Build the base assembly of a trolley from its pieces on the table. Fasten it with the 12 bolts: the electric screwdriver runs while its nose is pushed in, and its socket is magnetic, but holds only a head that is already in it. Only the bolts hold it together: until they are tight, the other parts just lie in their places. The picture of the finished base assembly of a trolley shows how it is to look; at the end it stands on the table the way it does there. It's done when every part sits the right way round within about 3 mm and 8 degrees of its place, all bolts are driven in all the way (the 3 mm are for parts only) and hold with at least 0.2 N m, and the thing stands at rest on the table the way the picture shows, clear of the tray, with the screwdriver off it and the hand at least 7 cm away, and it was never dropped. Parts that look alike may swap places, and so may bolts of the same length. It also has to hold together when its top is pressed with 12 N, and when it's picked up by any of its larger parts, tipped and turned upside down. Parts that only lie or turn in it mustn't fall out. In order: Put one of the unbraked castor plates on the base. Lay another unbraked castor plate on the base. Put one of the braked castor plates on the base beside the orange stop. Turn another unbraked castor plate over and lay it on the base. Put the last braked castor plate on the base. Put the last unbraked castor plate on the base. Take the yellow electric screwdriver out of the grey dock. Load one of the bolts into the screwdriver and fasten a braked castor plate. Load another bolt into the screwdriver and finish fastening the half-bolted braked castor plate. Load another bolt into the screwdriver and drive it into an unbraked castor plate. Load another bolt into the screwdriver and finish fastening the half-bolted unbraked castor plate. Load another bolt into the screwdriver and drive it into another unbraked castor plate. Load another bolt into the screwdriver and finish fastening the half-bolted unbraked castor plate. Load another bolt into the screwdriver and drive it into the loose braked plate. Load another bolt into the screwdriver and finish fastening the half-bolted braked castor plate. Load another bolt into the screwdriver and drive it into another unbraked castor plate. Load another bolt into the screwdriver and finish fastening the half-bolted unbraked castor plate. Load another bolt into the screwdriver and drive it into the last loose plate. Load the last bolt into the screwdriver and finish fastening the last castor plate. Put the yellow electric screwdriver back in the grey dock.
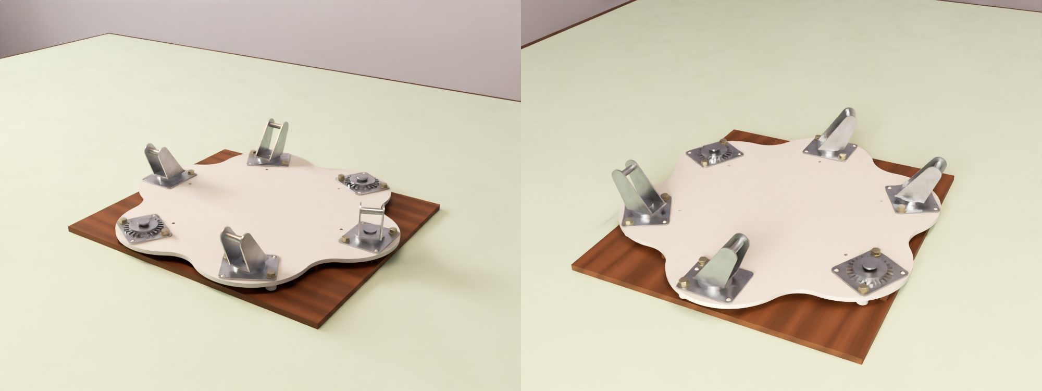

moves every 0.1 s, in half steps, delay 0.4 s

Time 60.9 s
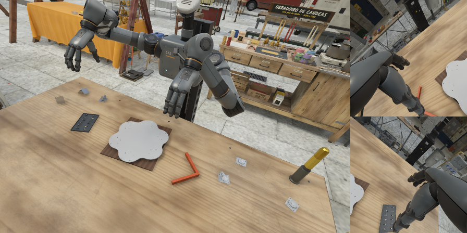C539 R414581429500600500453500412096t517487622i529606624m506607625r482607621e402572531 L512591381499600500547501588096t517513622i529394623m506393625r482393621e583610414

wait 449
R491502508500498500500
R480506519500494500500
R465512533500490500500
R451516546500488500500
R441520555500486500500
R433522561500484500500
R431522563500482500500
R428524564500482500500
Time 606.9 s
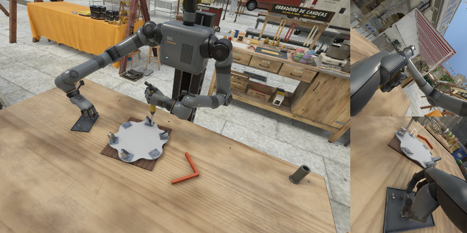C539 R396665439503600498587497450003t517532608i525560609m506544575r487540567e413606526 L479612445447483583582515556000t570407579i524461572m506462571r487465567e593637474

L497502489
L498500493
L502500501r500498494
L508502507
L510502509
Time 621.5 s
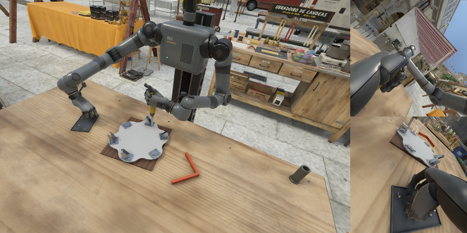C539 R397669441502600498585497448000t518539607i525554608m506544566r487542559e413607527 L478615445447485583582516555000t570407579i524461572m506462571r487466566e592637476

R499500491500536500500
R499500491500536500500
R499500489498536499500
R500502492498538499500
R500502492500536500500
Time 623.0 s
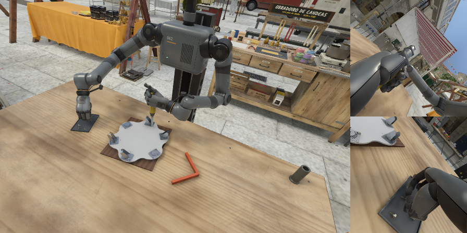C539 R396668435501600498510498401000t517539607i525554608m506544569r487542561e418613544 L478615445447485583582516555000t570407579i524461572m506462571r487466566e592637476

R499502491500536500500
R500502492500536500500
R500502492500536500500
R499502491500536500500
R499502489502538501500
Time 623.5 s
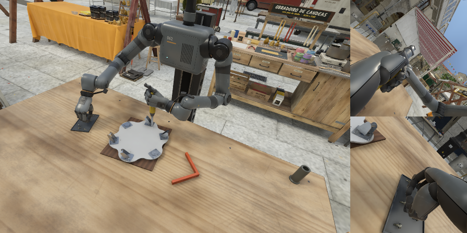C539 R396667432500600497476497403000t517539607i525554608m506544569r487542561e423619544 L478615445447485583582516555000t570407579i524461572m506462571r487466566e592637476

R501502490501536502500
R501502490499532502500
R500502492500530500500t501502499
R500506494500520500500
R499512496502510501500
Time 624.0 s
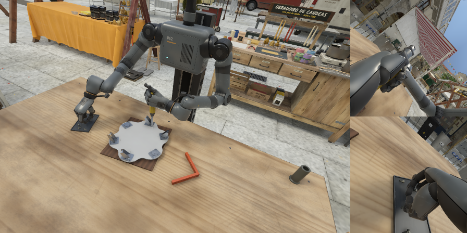C539 R396668430499600498443498418000t517539607i525554608m506544569r487542561e431626539 L478615445447486583582516555000t570407579i524461572m506462571r487466566e592637476

R498514499
R500512500
R500510500
hold
hold
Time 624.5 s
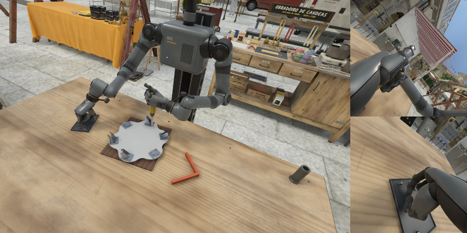C539 R396669429498600498426498433000t518539607i525554608m506544569r487542561e436629534 L478615445447485583582516555000t570407579i524461572m506462571r487466566e592637476

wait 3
Rt500501500i500499500
Rt500499500i500501500
hold
Rt500498500i500502500
Rt500497500i500503500
Rt500496500i500504500
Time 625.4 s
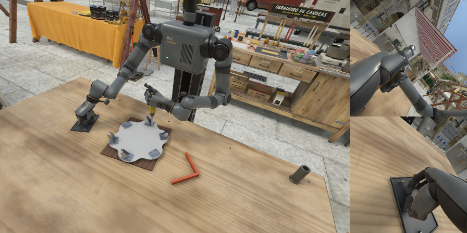C539 R396671429498600499426498433000t518539607i525554608m506544569r487542561e436630533 L479615445447485583582516555000t570407579i524461572m506462571r487466566e592637476

Rt500496500i500504500m500500501r500500501
Rm500500503r500499503
Ri500502501m500500504r500499504
Rt500499500m500500504r500499504
Rm500500503
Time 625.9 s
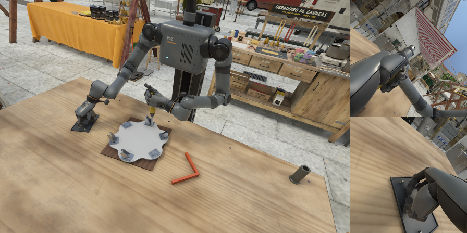C539 R396671429498600499426498433000t518536607i525557608m506544569r487542561e436630533 L478615445447485583582516555000t570407579i524461572m506462571r487466566e592637476

Rr500500502
R501494498r500500501
R501482498
R501478498498492499500
R499484498498482499500
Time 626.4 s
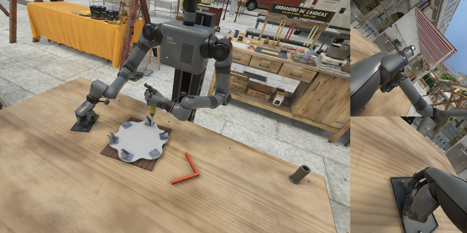C539 R396671429498600499426498433002t517533607i525560609m506544574r487540566e436630533 L478615445447485583582516555000t570407579i524461572m506462571r487466566e592637476

R496494499499468498500
R497498497497456495500
R495500494495448494500
R495500494495444494500
R494500494498442493500
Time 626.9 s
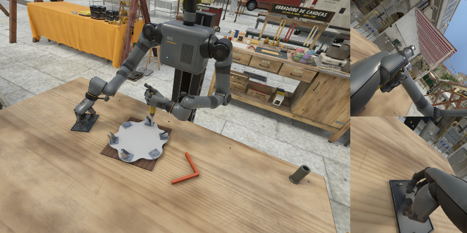C539 R396667428499600497433497426002t517533607i525560609m506544575r487540566e434629535 L479615445447485583582516555000t570407579i524461572m506462571r487466566e592637476

R494500492498442493500
R494500492500442494500
R496500493500442492500
R496498493500442492500 L501508496
R494498492500442492500
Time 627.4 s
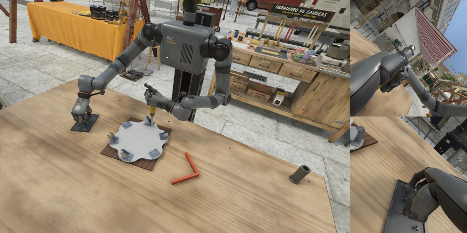C539 R395667427506600496478498403002t517533607i525560609m506544575r487540566e424620538 L478615445447486583582516555000t570407579i524461572m506462571r487466566e592637476

R496498493502448494500
R498498493502456494500
R497500495501466496500
R499500496503478497500
R499500498502488499500
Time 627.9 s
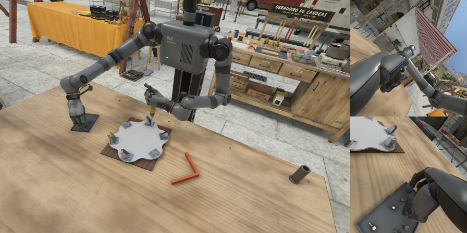C539 R394667426513599501532497405002t517533607i525560609m506544575r487540566e416611528 L479615445447485583582516555000t570407579i524461572m506462571r487466566e592637476

hold
hold
hold
hold
hold
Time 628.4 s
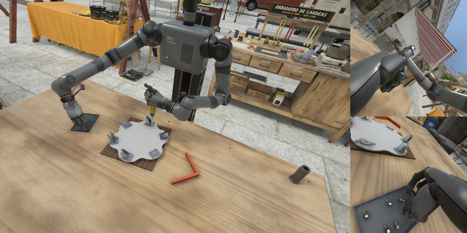C539 R394666425515599506553497415002t517533607i525560609m506544575r487540566e415606516 L479615445447485583582516555000t570407579i524461572m506462571r487466566e592637476

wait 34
R500502500
R501506502
R501510502500498500500
R501510502
R503510503500498500500
R501512502
R500512500
R500510500
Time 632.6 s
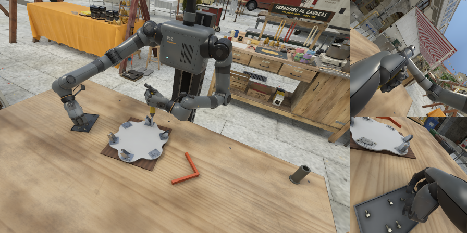C539 R394667426514599506553497415002t517533607i525560609m506544575r487540566e415607516 L479615445447485583582516555000t570407579i524461572m506462571r487466566e592637476

R500508500
R498508499
R498506499
R501506498
R501506498
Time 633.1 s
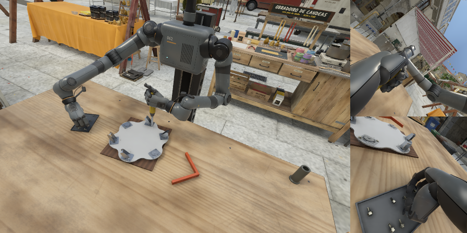C539 R395670426514599506554497416002t517533607i525560609m506544575r487540566e416608516 L479615445447485583582516555000t570407579i524461572m506462571r487466566e592637476

R501506498
R501506498
R498506499
R498506499
R501500498
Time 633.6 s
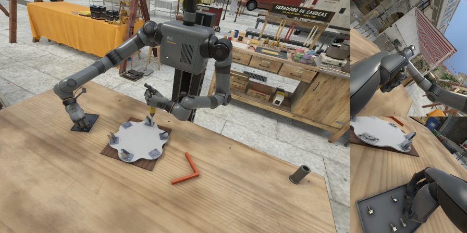C539 R395672426514599506554497416002t517533607i525560609m506544575r487540566e416608515 L479615445447485583582516555000t570407579i524461572m506462571r487466566e592637476

R501500498t499499501
hold
hold
hold
hold
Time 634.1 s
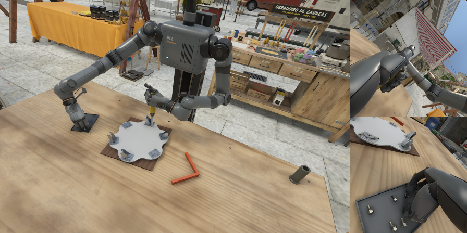C539 R395672426514599506554497416002t518533607i525560609m506544575r487540566e417608515 L479615445447485583582516555000t570407579i524461572m506462571r487466566e592637476

hold
Rt500501500i500499500
Rt501503499i500497498m500500498r500500498
Rm500500497r500500497
Rt500503499i500497499m500500497r500500497
R500502500m500500497r500500497
Rm500500497r500500497
R501502498t500501500i500499500m500500497r500500497
Rt500501500i500499500m500500497r500501498
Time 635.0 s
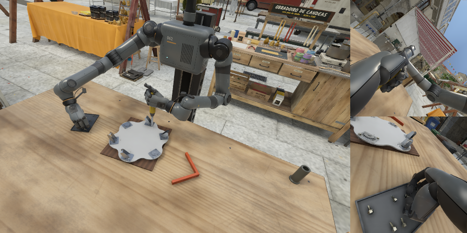C539 R395672426514599506554497416000t518535606i525558607m506544572r487540564e417608515 L479615445447485583582516555000t570407579i524461572m506462571r487466566e592637476

R501504498t500501500i500499500m500500497r500501498
Rt500502500i500499500
Ri500499500
Ri500499500
R498502499i500499500
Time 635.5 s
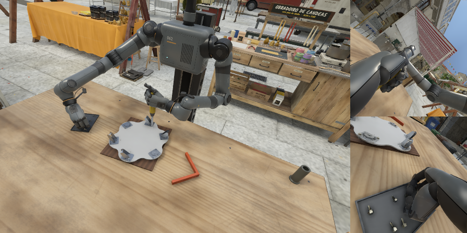C539 R395672426514599506554497416000t518537606i525555607m506544567r487541560e417608515 L479615445447485583582516555000t570407579i524461572m506462571r487466566e592637476

Ri500499500
Rt500501501
Ri500499500
Rt500501500
Ri500498499
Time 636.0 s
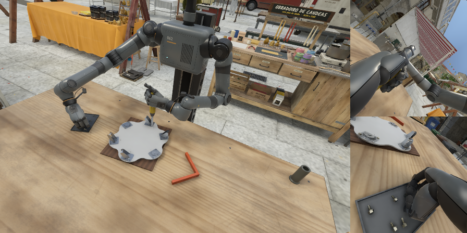C539 R395672426514599506554497416000t518539606i525554608m506544566r487541559e417608515 L479615445447485583582516555000t570407579i524461572m506462571r487466566e592637476

Rt500501500
Re519520491
R501500498t500503499i500496498
R500494500t501505498i500494497m500501499r500501499
R500488500t501504499i500495498m500501498r500501498
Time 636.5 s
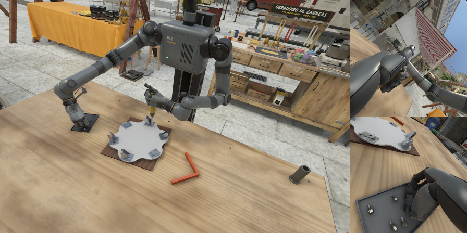C539 R394672426514599506554497416000t518540606i525554608m506544566r487541559e417608515 L479615445447485583582516555000t570407579i524461572m506462571r487466566e592637476

R499486498
R499490498t501502500i500498499m500500501r500500501
Rm500499502r500499502
Rm500499503r500499503
Ri500497498
